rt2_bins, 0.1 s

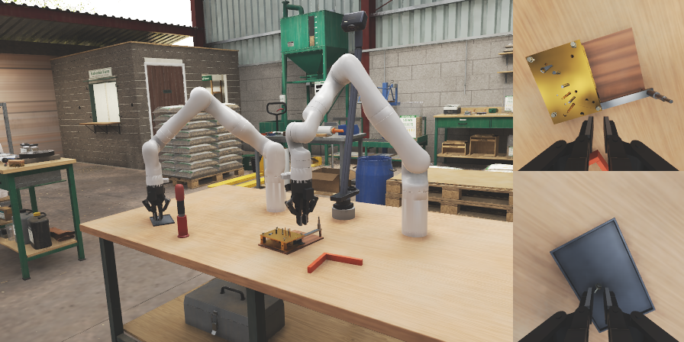R 487 -688 793, 0 0 -100, -55 83 0, 14. L 397 46 866, -2 -2 -100, -92 39 1, 14. Camera 1568 829 1297, -75 -63 -18, -64 77 -5

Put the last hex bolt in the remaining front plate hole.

0 128 128 128 128 128 128 212 128 128 128 128 128 128 212
